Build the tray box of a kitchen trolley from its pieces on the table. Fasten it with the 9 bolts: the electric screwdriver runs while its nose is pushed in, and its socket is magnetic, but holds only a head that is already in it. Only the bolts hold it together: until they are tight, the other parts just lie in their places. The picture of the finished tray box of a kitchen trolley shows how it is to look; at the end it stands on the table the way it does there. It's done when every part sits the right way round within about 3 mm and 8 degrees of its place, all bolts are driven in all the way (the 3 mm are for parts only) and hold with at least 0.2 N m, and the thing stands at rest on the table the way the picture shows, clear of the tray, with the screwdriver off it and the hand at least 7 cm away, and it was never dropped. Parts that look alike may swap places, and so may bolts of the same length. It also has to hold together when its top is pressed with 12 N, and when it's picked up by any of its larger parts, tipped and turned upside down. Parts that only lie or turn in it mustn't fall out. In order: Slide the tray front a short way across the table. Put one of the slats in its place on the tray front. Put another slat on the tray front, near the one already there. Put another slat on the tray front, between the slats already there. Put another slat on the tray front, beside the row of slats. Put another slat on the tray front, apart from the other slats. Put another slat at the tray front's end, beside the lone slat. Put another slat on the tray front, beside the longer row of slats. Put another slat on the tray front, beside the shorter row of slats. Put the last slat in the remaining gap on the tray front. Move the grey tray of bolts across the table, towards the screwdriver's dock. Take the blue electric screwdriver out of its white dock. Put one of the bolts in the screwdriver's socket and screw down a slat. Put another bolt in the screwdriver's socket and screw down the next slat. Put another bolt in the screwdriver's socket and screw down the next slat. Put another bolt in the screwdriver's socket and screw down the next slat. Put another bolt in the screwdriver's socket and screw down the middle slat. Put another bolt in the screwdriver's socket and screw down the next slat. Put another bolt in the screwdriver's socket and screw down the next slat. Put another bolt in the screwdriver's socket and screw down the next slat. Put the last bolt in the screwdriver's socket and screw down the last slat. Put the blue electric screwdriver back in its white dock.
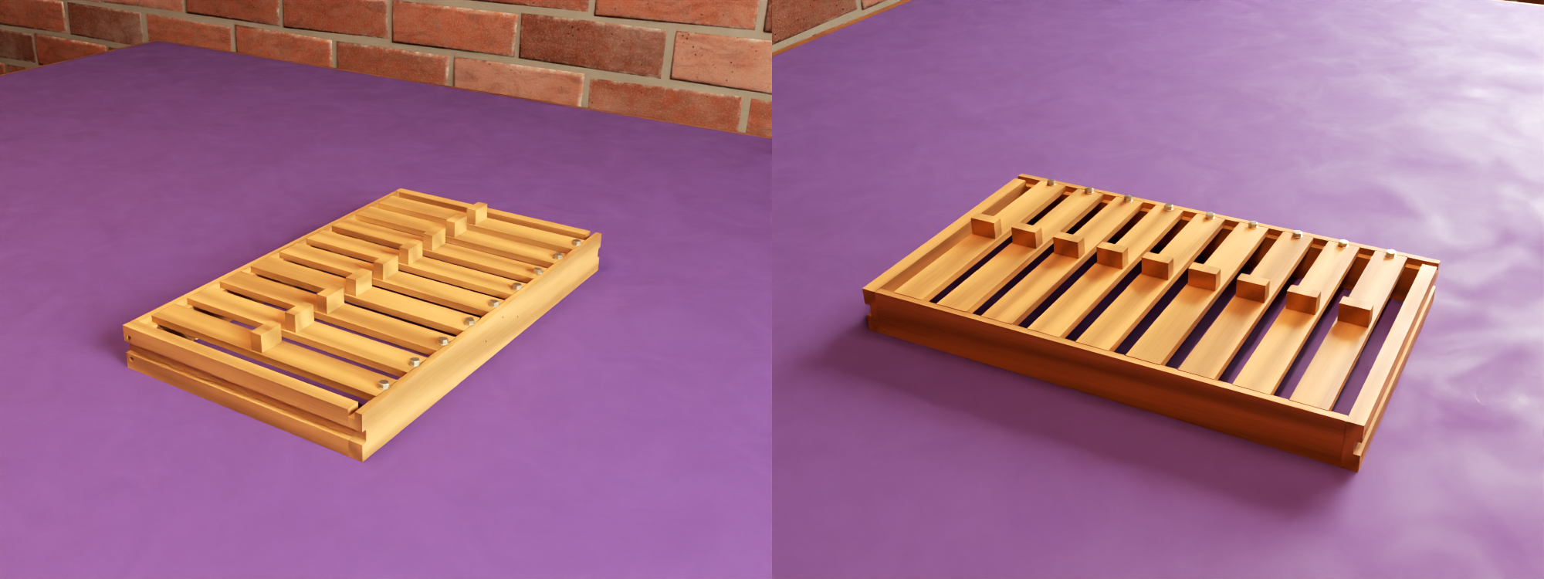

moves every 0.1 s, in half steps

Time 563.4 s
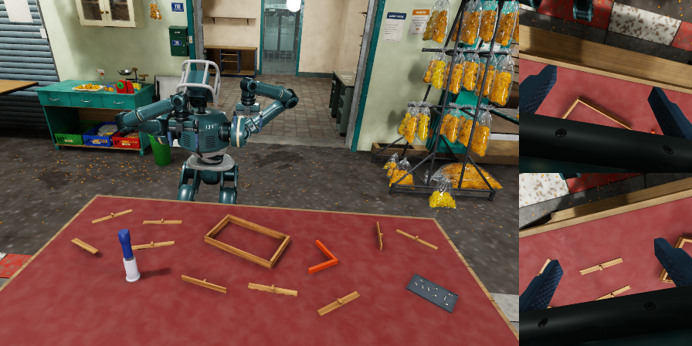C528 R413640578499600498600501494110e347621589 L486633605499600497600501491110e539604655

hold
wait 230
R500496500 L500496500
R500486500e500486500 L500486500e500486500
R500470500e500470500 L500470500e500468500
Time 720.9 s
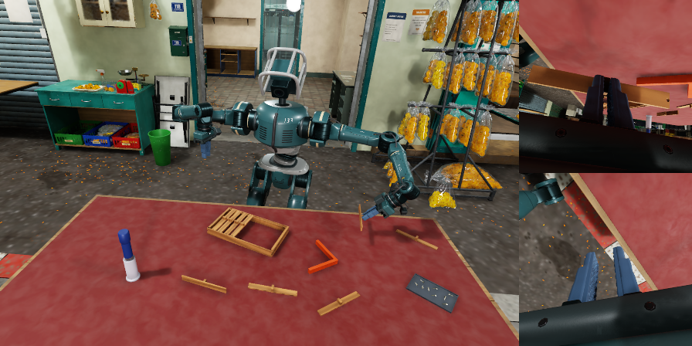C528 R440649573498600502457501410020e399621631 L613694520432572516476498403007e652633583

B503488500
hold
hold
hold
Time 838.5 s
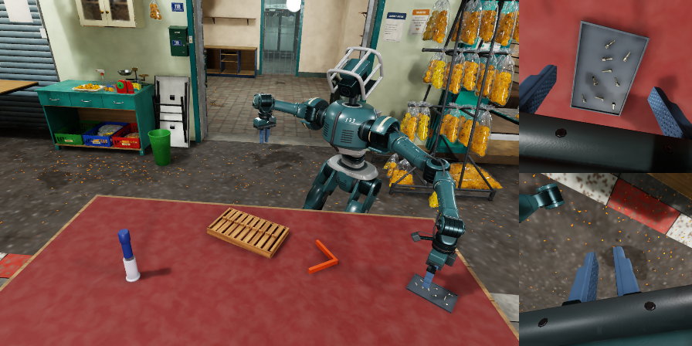C528 R509649623499600502418501443020e502619694 L657704443501600497569501572110e675635516

L501504498
L504510498
L509520494
L514530490
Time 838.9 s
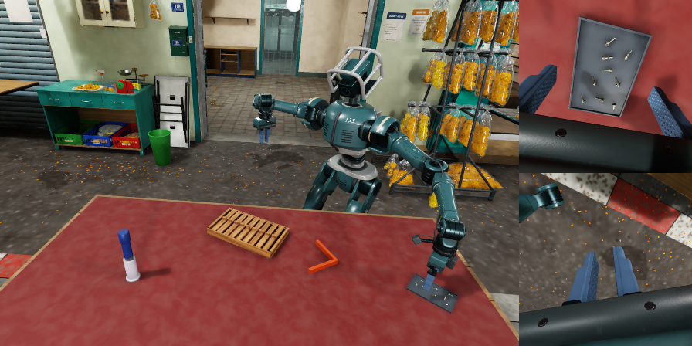C528 R509649623499600502418501443020e502619694 L658707442501600498569501572110e674636516

L514536490
L514540490
L510536492
L508526496
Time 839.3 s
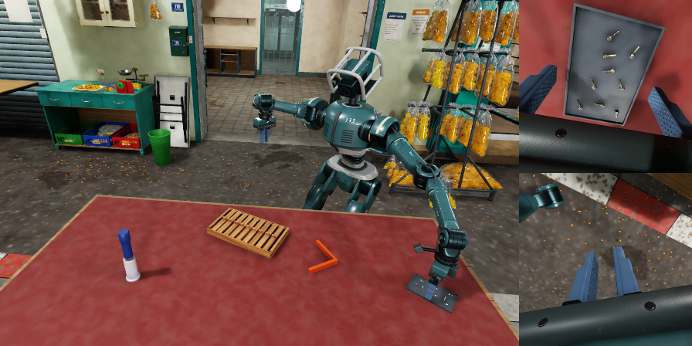C528 R509649623499600502418501443020e502619694 L660715440501600498569501572110e667641515

L504516498
L501510498
hold
L500502500
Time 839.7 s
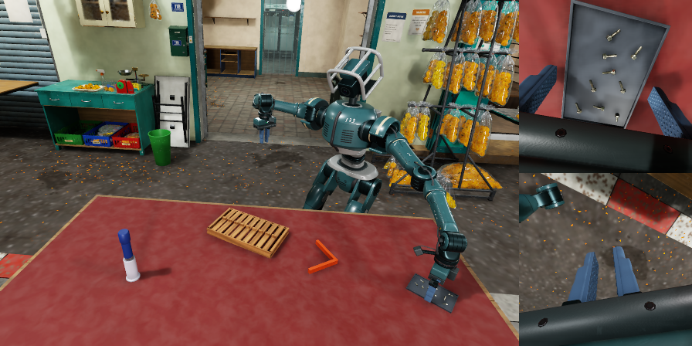C528 R509649623499600502418501443020e502619694 L661717440501600498569501572110e665643515

hold
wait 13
L500502500
L500504500
L498506499
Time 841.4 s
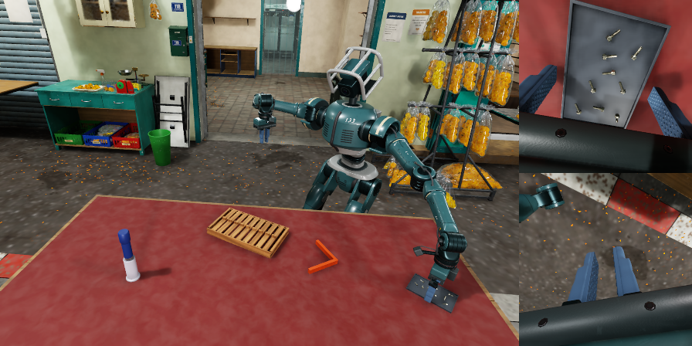C528 R509649623499600502418501443020e502619694 L661717440501600498569501572110e664643515

L498508499
L499508502
L499508502
L500506500
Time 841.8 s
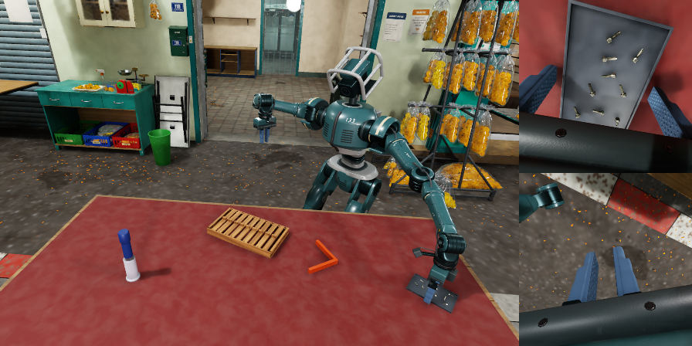C528 R509649623499600502418501443020e502619694 L661719440501600497569501572110e663645515

L498508499
L500508500e457514500
L500506500e473510501
L500500500e513496499
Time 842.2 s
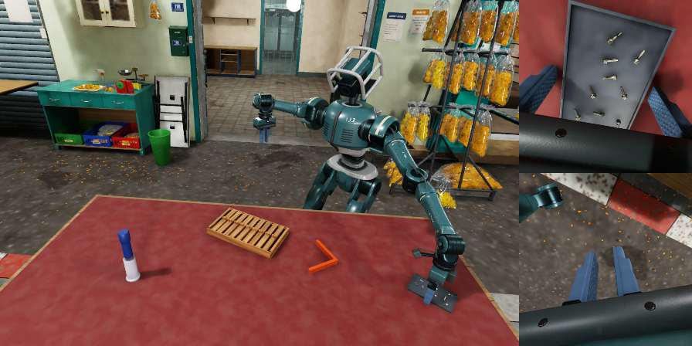C528 R509649623499600502418501443020e502619694 L660719440502600498569501572110e657646515

L500500500
hold
hold
hold
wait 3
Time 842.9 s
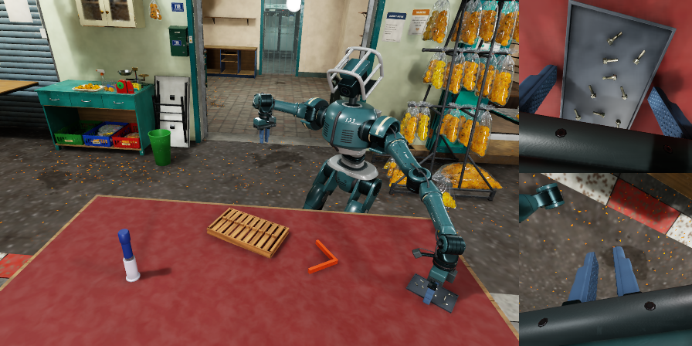C528 R509649623499600502418501443020e502619694 L660719440501600498569501572110e661645515

L500498500501502498460e478506500
L500498500501502498460
L500500500500500500460
L501500498500498500460
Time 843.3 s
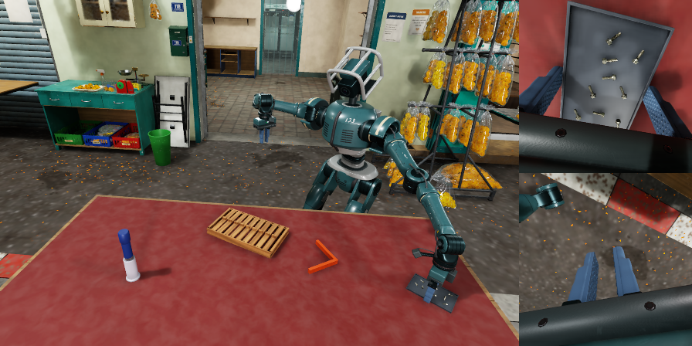C528 R509649623499600502418501443020e502619694 L660719440502600498570500572096e658646515

L501500498500500500490
L501500498500500500490
L501500498500500500490
hold
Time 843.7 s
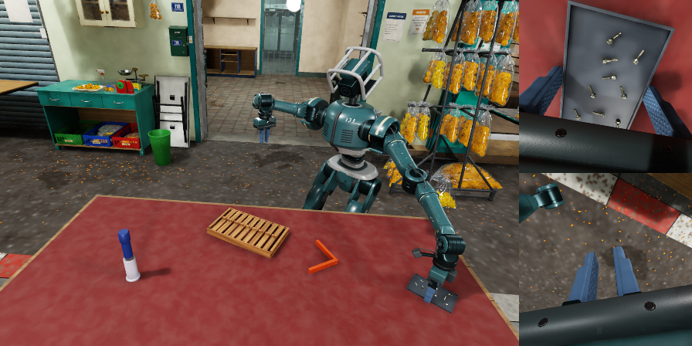C528 R509649623499600502418501443020e502619694 L660719440502600498569500572096e657646515

hold
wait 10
L499498497e510496500
L499492497
L501484498
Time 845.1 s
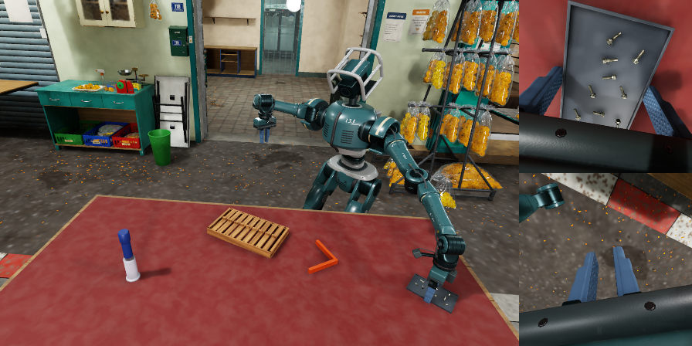C528 R509649623499600503418501443020e502620694 L660719440502600499570500572096e658646515

L500466500
L499450504
L490436510499502502500
L482436516499504502500
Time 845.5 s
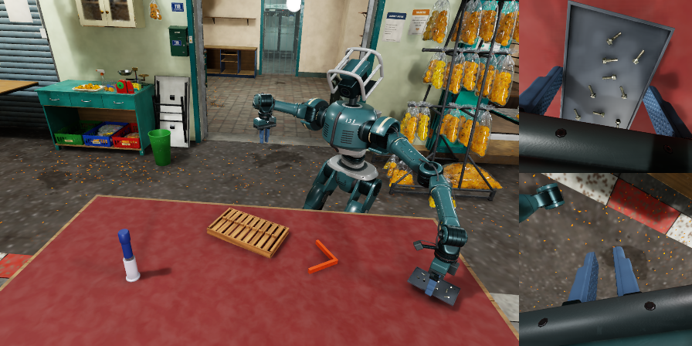C528 R509649623499600503418501443020e502620693 L659709441502600498570500571096e670638515

L470446523499506502500
L462460527500508500500
L454474532500508500500
L448482537500510500500
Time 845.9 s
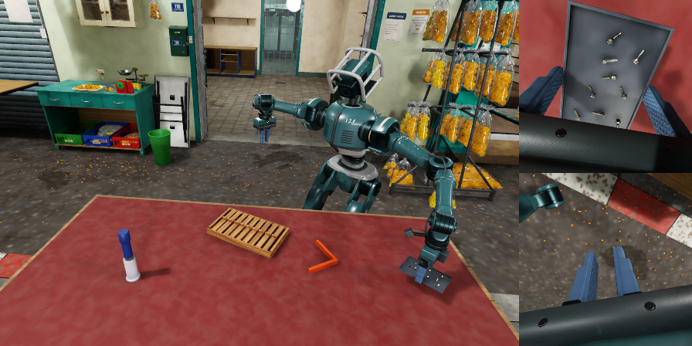C528 R509649623499600503418501443020e502620693 L651703447502600497574500567096e678633517

L447486539502510501500
L445484538502510501500
L445484538500510500500
L444482539500512500500
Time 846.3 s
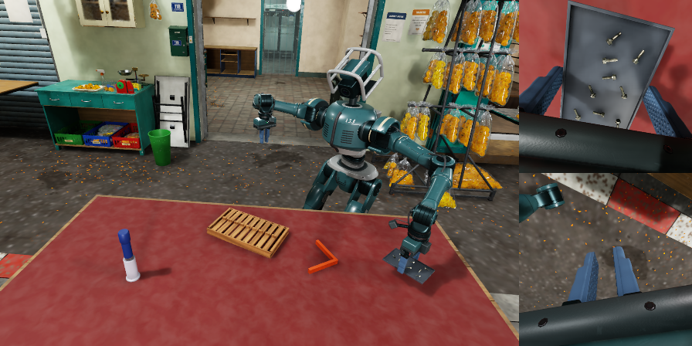C528 R509649623499600503418501443020e502620693 L639701455502600497579500561096e680632518

L447482539500512500500
L448482537499510502500
L450484534499508502500
L458486530502508501500
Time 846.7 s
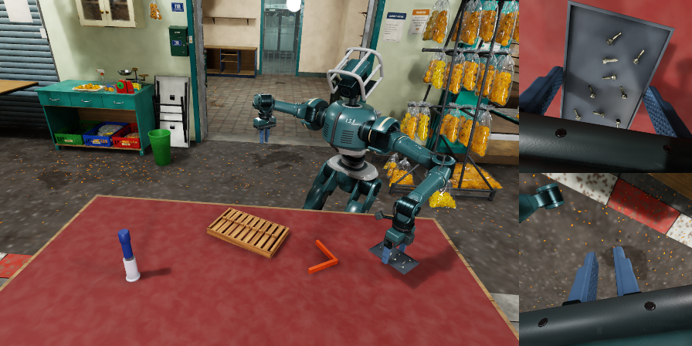C528 R509649623499600503418501443020e502620693 L628699463501600497583501555096e680631517

L470488523500506500500
L480490515500504500500
hold
L498494503
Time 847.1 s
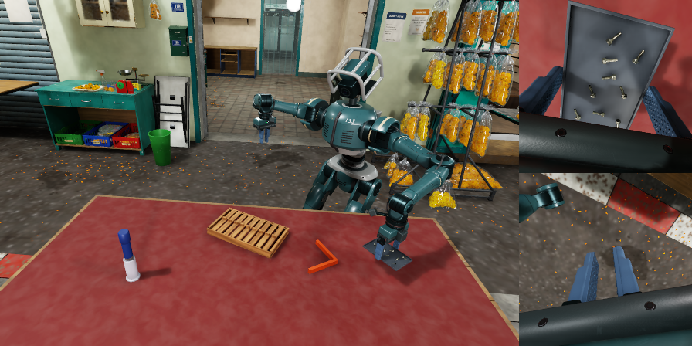C528 R509649623499600503418501443020e502620693 L624698465501600498585500553096e679631517

hold
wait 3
B502498500
B505495501
B508491501
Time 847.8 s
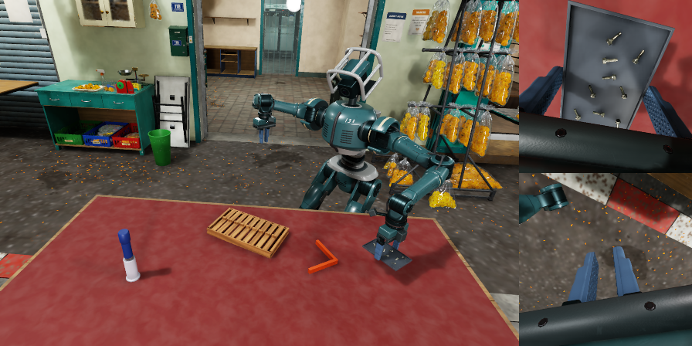C528 R508649623499600503418501443020e501620693 L624699465501600498585500553096e678631517

B511488501
B514486502
B516483503
B519480503
